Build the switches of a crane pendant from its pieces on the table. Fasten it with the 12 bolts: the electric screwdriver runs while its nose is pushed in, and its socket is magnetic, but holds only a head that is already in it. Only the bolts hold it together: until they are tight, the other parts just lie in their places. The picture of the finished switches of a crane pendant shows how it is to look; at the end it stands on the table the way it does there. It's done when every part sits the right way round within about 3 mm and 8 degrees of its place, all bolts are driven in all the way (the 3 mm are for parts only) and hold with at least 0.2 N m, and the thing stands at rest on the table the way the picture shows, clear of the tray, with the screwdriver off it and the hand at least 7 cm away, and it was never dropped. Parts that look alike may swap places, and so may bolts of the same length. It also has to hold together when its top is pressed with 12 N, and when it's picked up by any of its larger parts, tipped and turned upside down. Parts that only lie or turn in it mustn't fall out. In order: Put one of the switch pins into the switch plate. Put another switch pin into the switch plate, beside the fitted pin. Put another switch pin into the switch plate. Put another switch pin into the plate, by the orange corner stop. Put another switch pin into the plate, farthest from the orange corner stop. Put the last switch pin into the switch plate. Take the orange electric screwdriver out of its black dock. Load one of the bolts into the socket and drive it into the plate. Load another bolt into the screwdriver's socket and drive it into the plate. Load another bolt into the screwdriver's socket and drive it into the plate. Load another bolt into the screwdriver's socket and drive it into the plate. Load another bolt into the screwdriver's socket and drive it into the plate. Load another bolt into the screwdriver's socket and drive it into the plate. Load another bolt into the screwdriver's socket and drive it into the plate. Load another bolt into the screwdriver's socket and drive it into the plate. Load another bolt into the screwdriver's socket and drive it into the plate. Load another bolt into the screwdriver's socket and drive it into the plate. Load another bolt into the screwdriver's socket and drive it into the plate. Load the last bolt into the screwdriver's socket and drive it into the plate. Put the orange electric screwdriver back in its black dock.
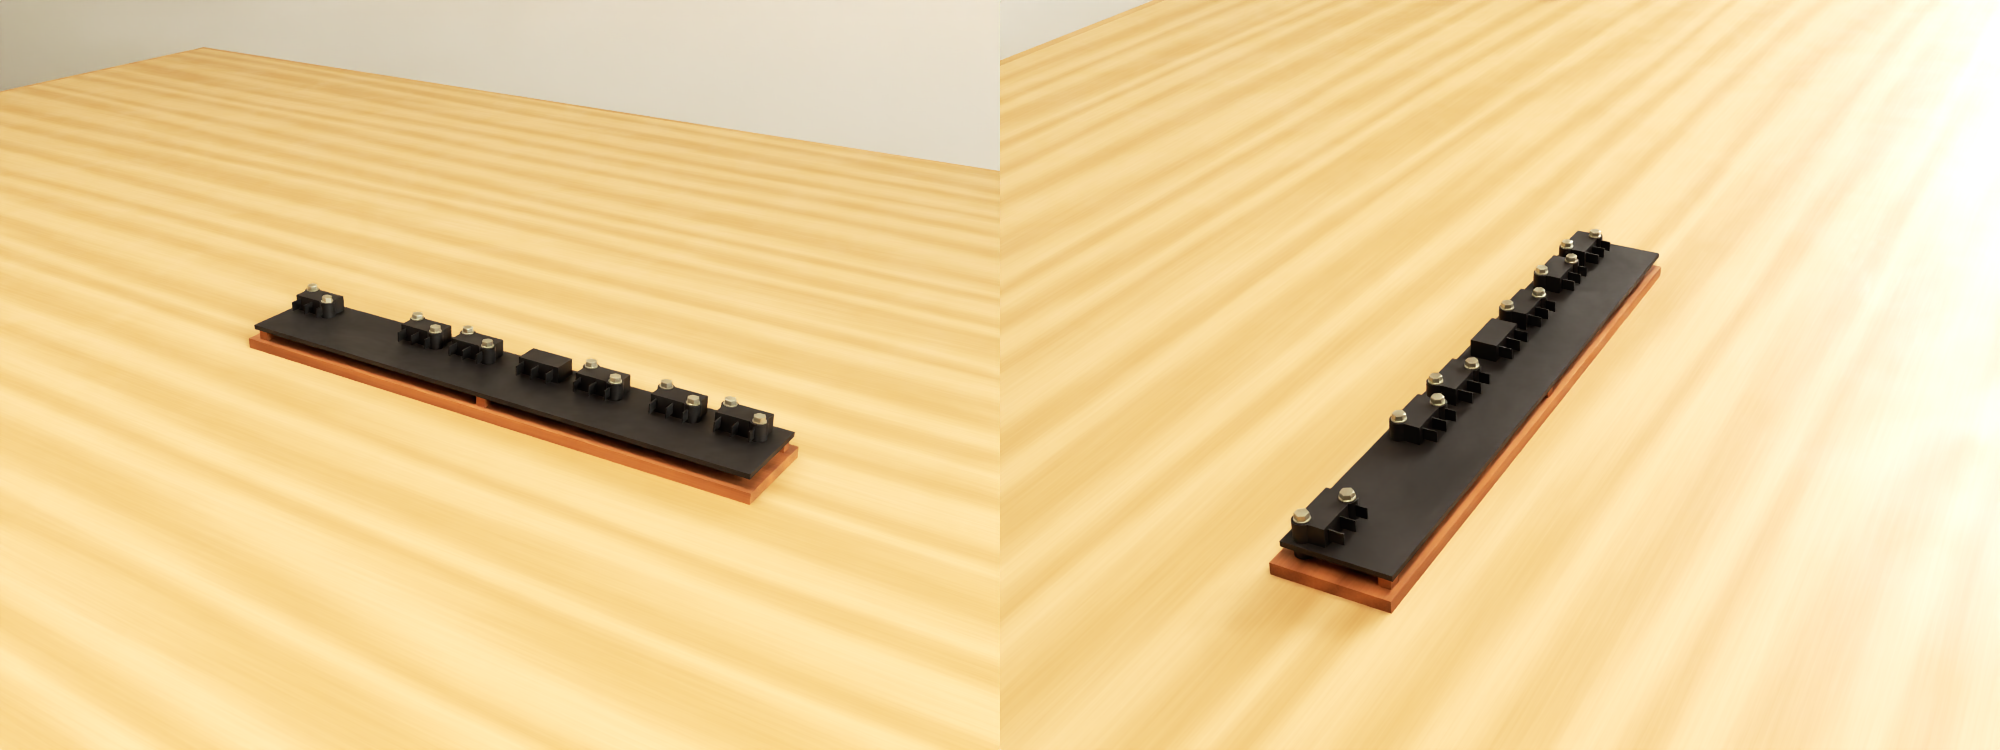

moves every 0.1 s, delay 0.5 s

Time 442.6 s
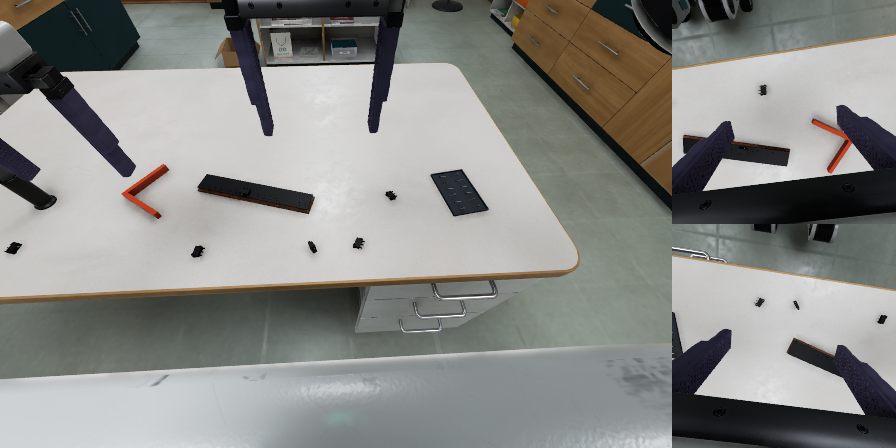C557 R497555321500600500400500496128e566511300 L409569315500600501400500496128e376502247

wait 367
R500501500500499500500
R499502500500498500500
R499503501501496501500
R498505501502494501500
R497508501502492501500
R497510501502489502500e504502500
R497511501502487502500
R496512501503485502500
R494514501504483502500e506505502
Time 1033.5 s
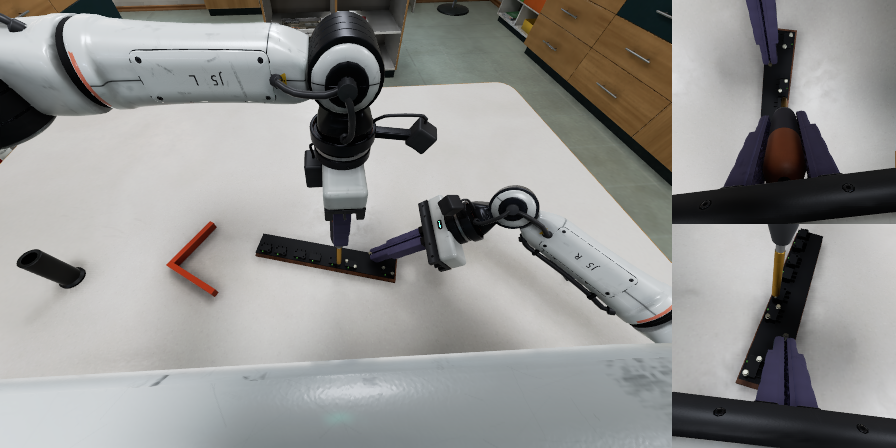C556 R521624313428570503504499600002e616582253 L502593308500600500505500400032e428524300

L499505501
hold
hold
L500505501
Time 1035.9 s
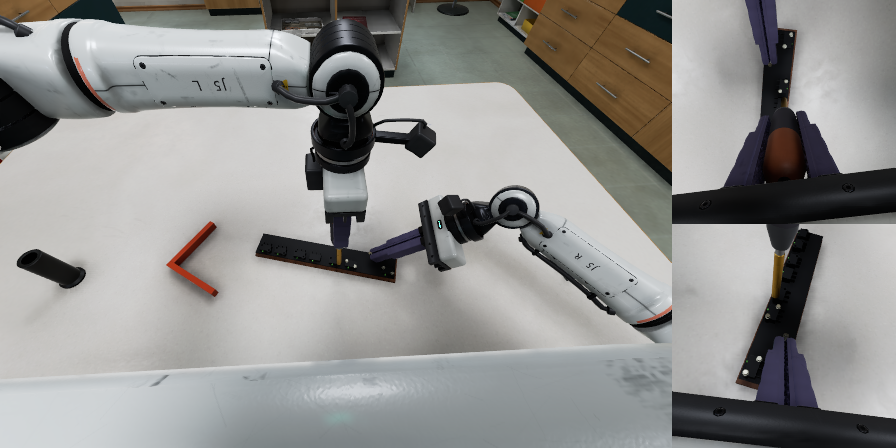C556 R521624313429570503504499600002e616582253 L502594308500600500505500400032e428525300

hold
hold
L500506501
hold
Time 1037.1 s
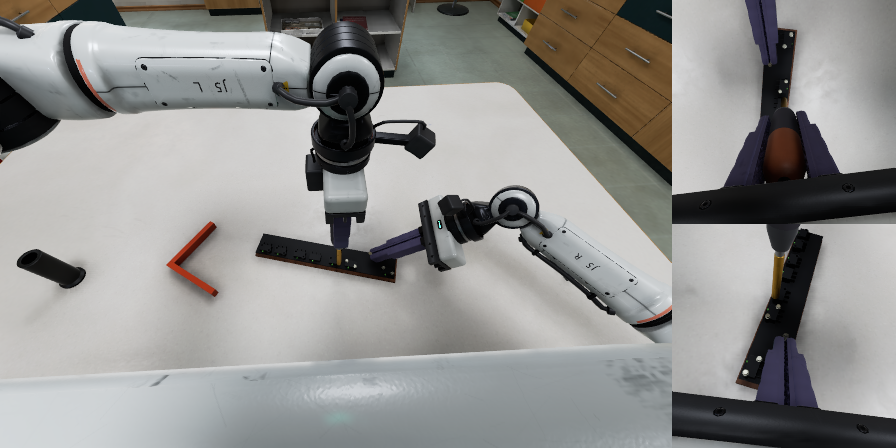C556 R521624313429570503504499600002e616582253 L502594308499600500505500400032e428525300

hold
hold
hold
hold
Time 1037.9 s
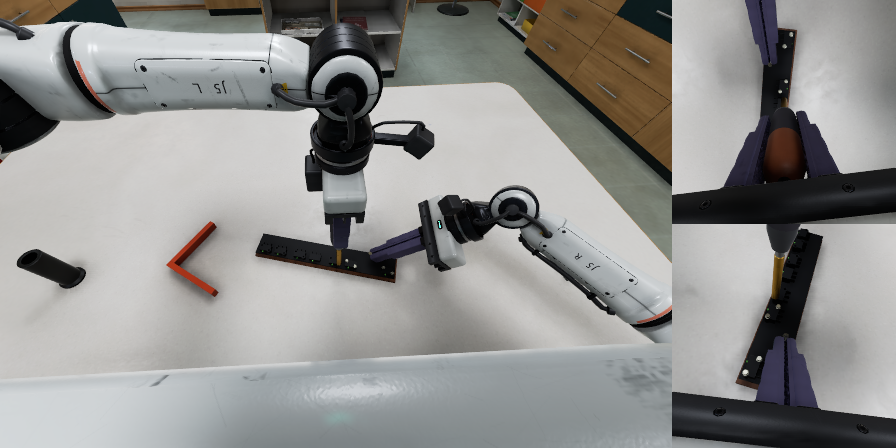C556 R521624313429570503504499600002e616582253 L502595308500600500505500400032e427525300

hold
hold
hold
hold
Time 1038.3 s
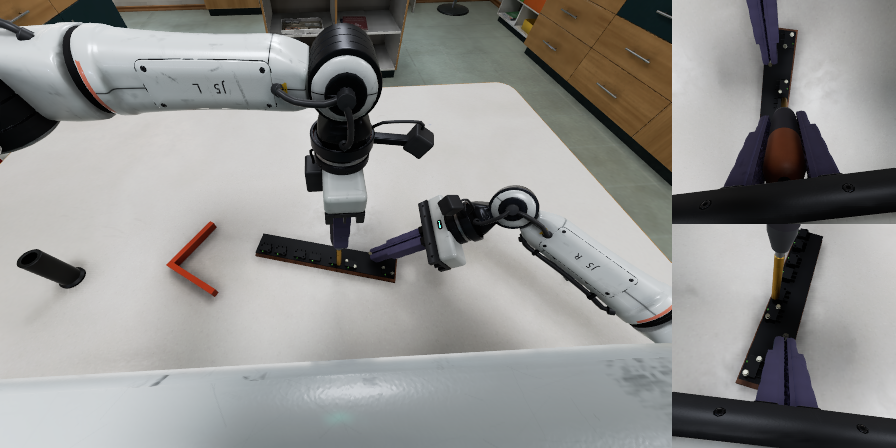C556 R521624313429570503504499600002e616582253 L502595308500600500506500400032e427525300

hold
hold
hold
hold
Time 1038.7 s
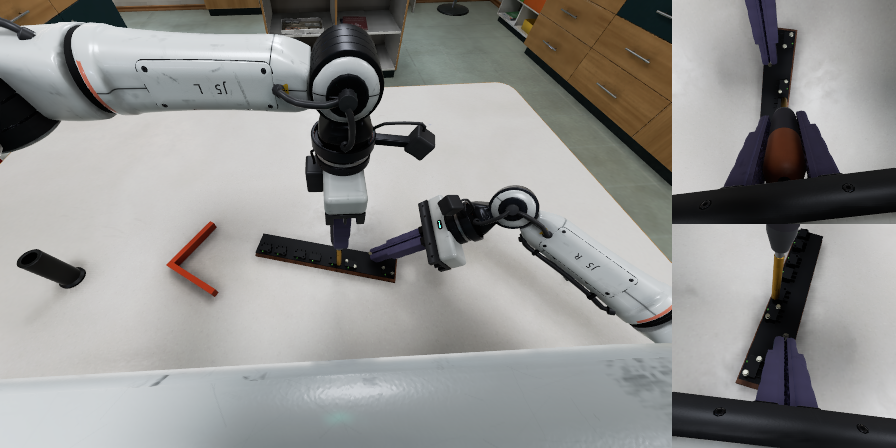C556 R521624313429570504504499600002e616582253 L502595308499600500505500400032e428525300

hold
hold
hold
hold
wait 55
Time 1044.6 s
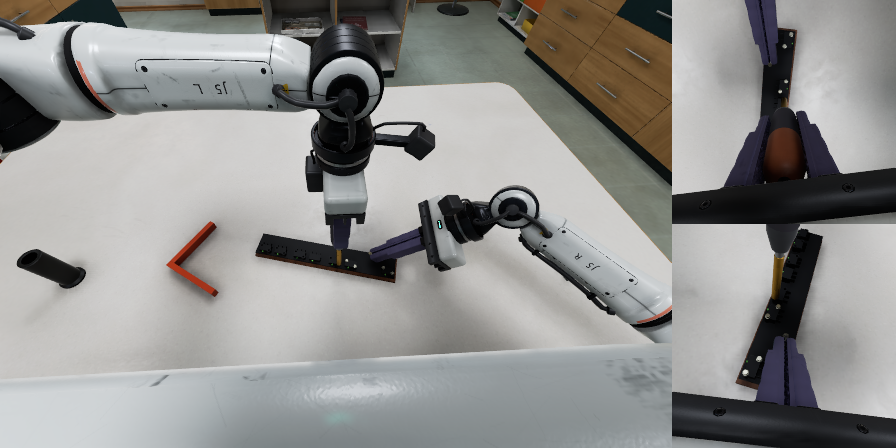C556 R521624313429570504504499600002e616582253 L502595308499600500505500400032e428525300

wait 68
L499505501
L500504501
L500500501
L500495501
L500491501
L500486501
R501507498 L500481500
R501506498 L500478501500499500500
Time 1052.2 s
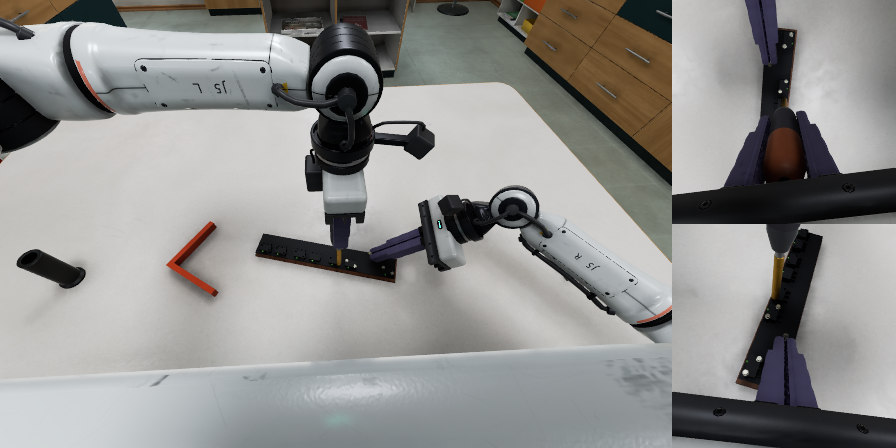C556 R521624313428570503504499600002e616582253 L502594308500600500505500400032e428525300

R503501498 L499480502500491500500
R505495499 L498484502500481500500
R502489500499500501500 L496486503500469501500
R498486500500500505500 L495487504500457500500
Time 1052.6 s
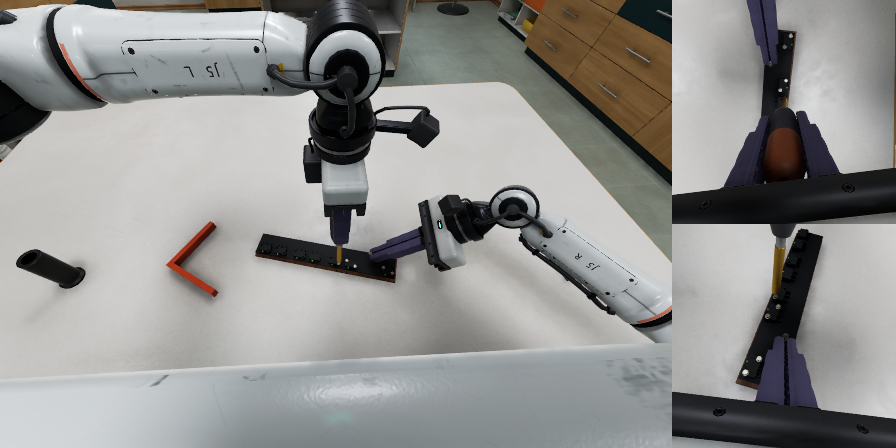C556 R521624313428570503504499600002e616582252 L502590308500600500505500400032e427523300

R490488499500500511500 L494487504500450500500
R481489499500500518500 L494487504500448500500
R476490499501500523500 L494487504500451500500
R474489499502500526500 L495488504500455500500
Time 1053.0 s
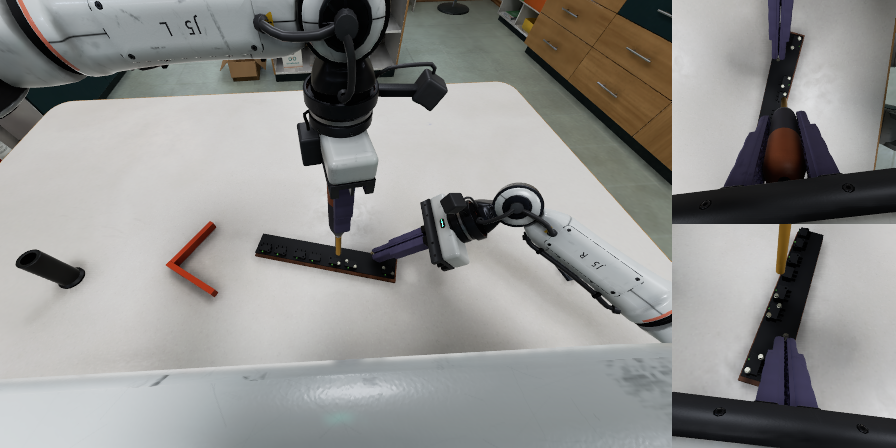C556 R522623312429571503504500600002e617581252 L501582308500600500519500402032e427519299

R474489500501501526500 L497491503500467500500
R476490499501501525500 L498495502500481501500
R478492498501500520500 L499498500500491501500
R481494498501500513500
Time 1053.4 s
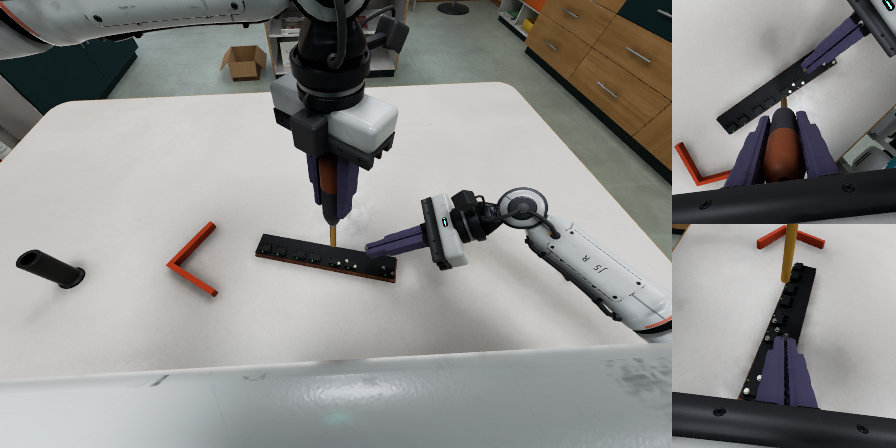C556 R517617312419558502504501600002e617583250 L499577310500600500579500439032e425514297

R484496499500500506500
R486497500500500502500
R490498500 L500499500
R494499500
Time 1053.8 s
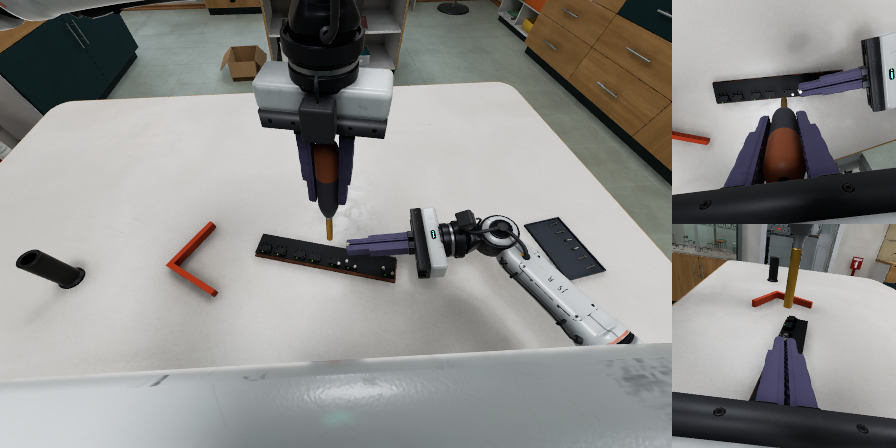C556 R505612311402519504504500600002e607594242 L497573311500600500599500487032e424510296

R497499500
hold
hold
hold
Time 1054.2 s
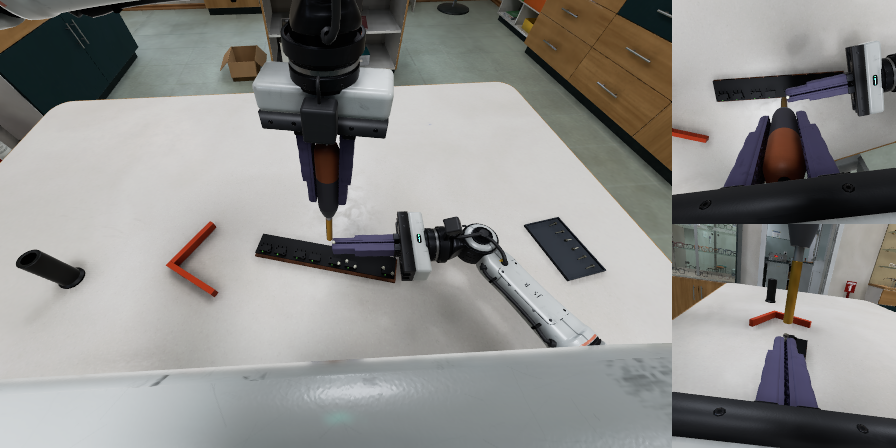C556 R498610311401510504504500600002e600598242 L497573311500600500599500488032e424510296

hold
hold
hold
hold
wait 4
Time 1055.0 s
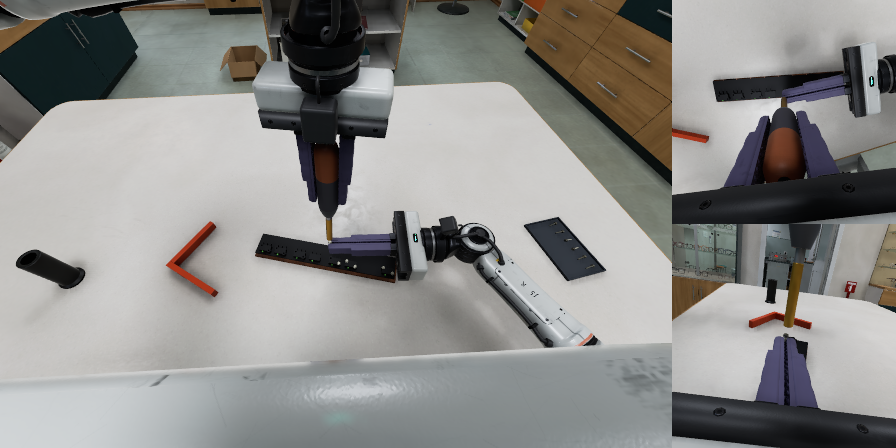C556 R497610311401510504504500600002e599599242 L497573311500600500599500487032e424510296

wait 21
L500500500
L500501500
R500499500 L500502500
L500504499
L500504499
L500503500
L500502500
L500502500
L500501500500505500500
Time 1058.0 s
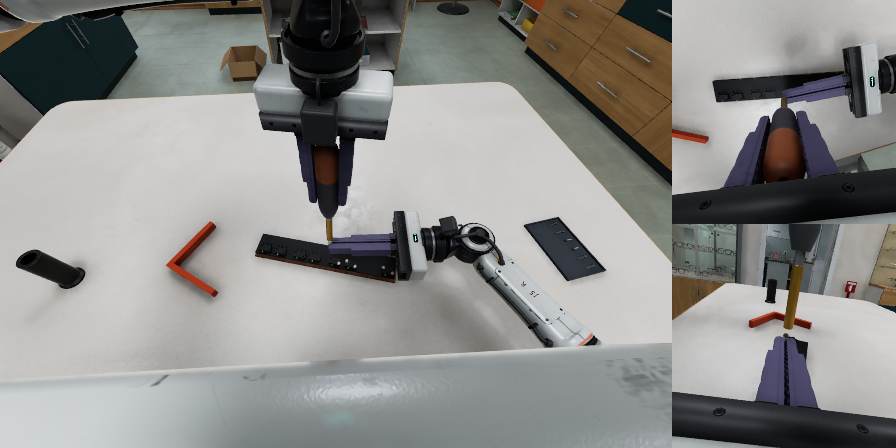C556 R497610311401510504504500600002e599599242 L497574311500600500599500487032e424510296

L500501500500514500500
R500499500 L500500500500526500500
L500500500500539500500
L500500499500548500500e499505501
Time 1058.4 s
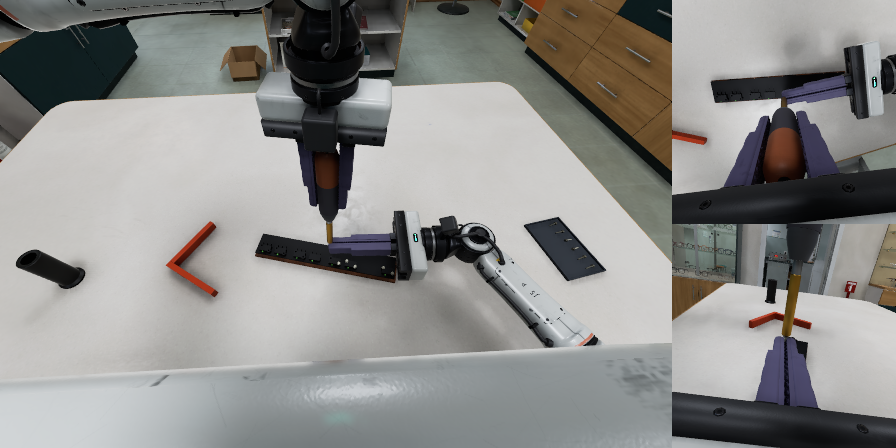C556 R497610311401510504504500600002e599599242 L497576311500600500599500487032e424511297

L500500499500552500500
L500499499500551500500
L500499500500548500500
L500499500500539500500
